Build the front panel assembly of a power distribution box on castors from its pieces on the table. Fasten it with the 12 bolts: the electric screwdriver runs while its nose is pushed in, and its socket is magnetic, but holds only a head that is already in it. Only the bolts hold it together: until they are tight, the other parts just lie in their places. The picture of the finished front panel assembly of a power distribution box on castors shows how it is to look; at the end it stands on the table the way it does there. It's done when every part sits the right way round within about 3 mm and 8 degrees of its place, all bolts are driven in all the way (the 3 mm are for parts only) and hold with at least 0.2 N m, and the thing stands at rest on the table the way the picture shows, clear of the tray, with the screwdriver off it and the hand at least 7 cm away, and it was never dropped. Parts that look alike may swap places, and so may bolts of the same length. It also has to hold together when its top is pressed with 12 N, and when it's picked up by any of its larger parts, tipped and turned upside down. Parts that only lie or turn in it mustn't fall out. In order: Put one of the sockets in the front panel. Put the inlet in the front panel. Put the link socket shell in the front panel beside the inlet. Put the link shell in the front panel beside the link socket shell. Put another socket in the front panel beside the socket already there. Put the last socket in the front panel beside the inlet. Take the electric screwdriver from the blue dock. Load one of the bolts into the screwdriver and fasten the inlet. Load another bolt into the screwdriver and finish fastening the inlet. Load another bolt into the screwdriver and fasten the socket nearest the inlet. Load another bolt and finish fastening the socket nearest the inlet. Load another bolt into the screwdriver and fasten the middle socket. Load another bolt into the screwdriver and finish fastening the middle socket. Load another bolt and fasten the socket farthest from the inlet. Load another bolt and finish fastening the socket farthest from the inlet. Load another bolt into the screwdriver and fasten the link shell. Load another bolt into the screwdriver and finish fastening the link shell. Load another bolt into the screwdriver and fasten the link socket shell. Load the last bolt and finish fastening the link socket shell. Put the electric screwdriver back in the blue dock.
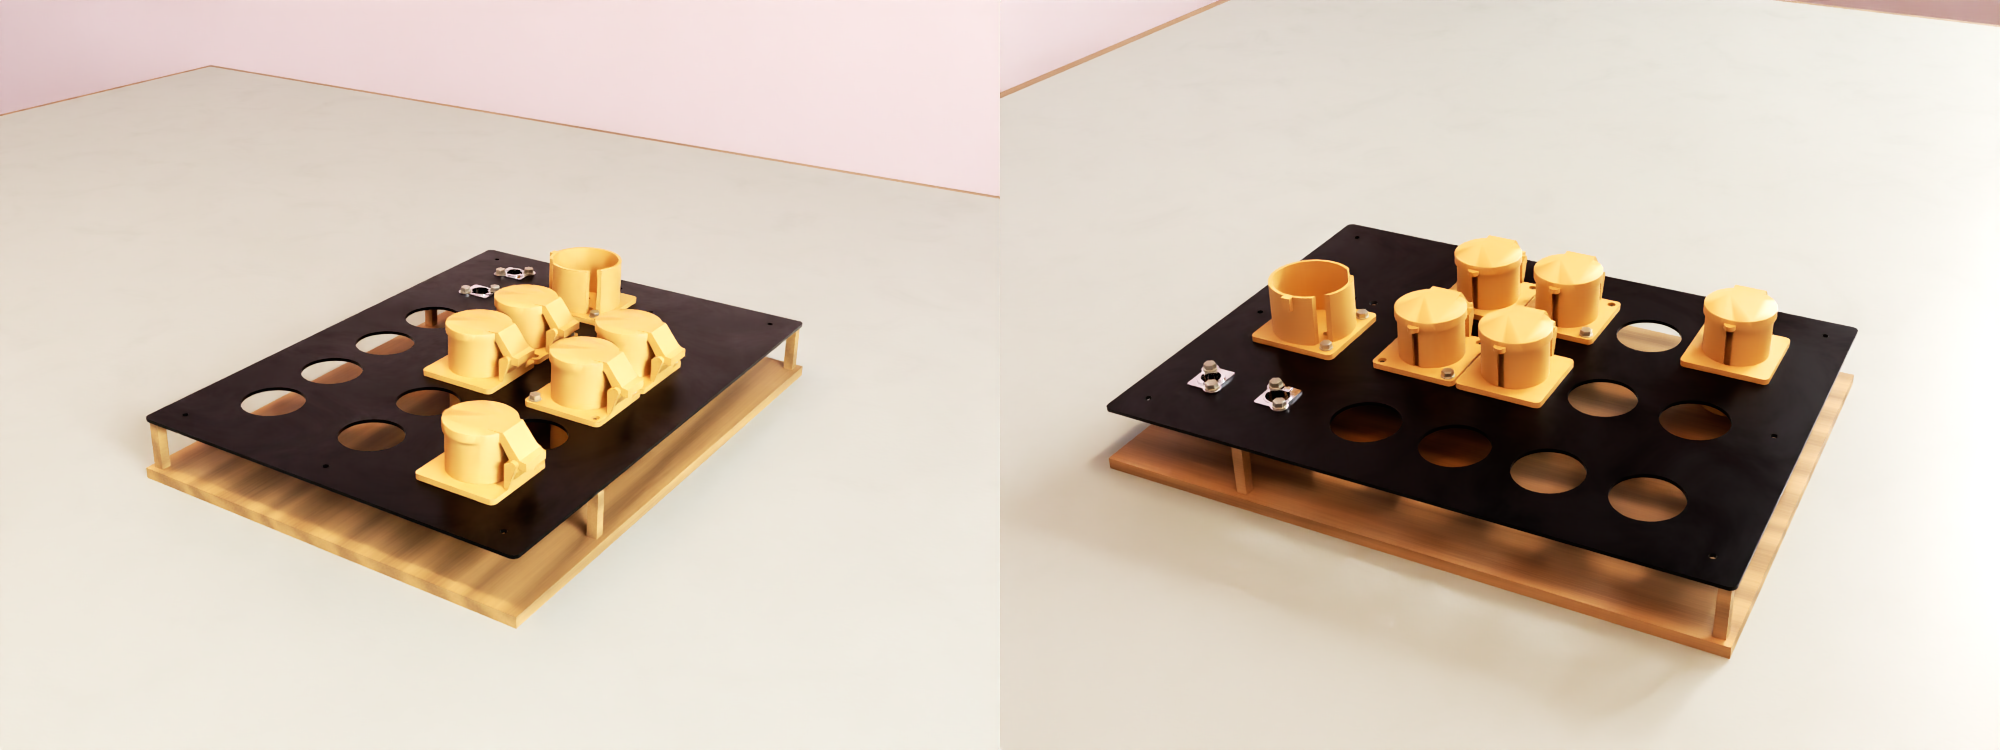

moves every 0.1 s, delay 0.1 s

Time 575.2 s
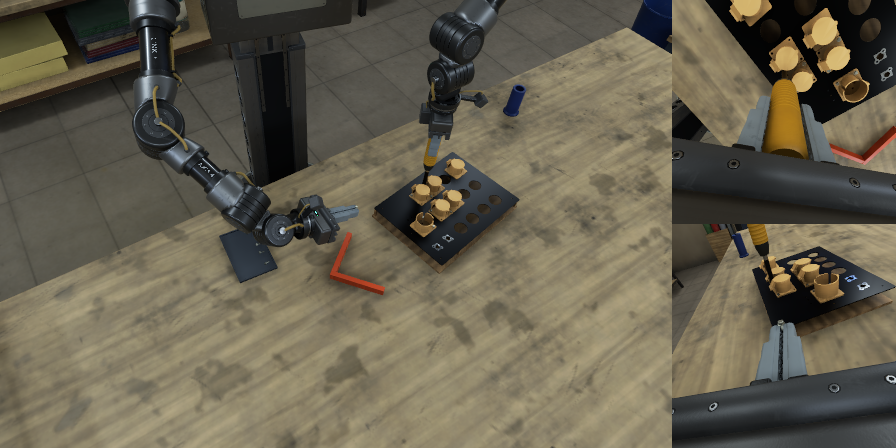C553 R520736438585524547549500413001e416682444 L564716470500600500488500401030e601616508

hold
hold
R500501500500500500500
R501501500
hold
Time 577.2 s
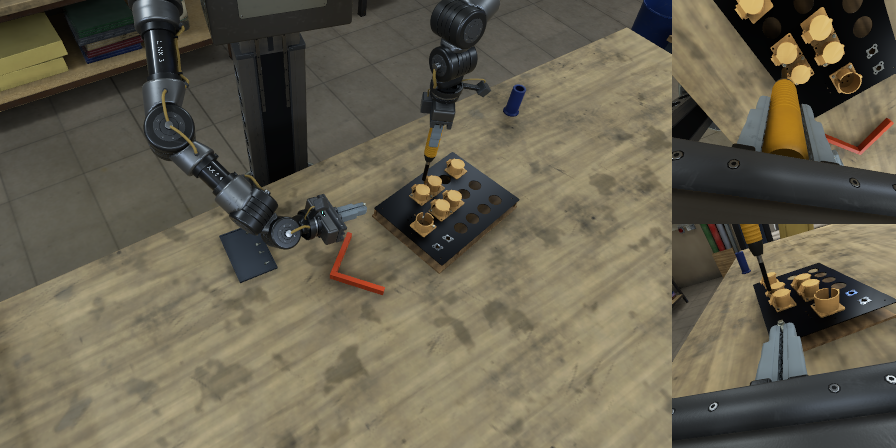C553 R524735439586518547548500412001e419685447 L563707470500600500488500401030e601610510

L466481472
L459483468
L457485467e460490470
L457486468
R500499501 L458485468
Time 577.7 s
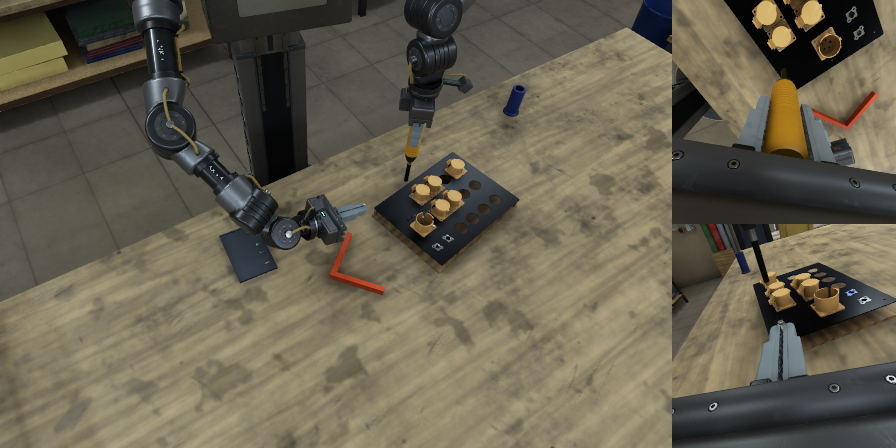C553 R524735439586518547548500412001e420685447 L547697458500600501489501401030e586603499

L458485469
L460486470
L463488473
L472490480
L482494487
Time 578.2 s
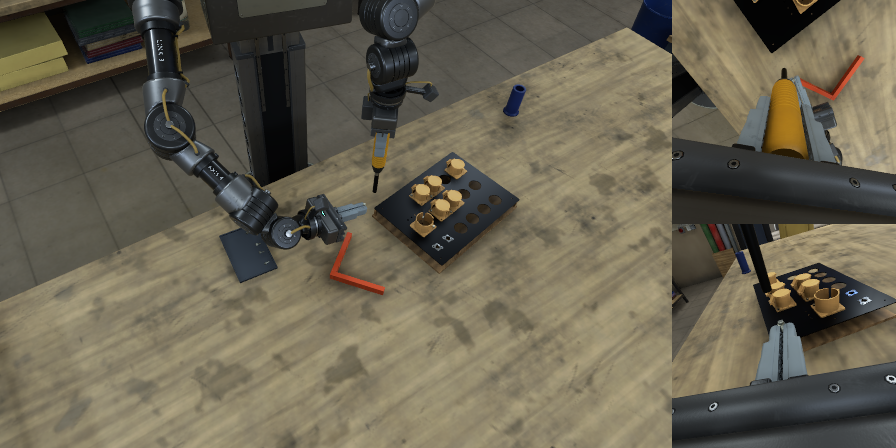C553 R524735439586518547548500412001e420685447 L527691443500600500488500401030e566601487

L491496493
Le493497499
hold
L500499500
hold
